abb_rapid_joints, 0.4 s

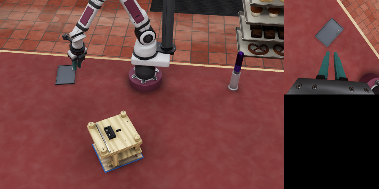R joints 64 18 128 -45 40 -94, 70 -323 121, -25 -21 -94, -74 67 5, 14. Camera 1340 169 1224, -71 -10 -70, -13 99 -1
MoveAbsJ [64.1,17.9,128.1,-44.7,39.7,-94.0], vmax, fine, tool0;
g_MoveTo 13.6;

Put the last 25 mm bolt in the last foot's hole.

MoveAbsJ [84.7,30.9,112.1,-27.8,45.2,-117.3], vmax, fine, tool0;
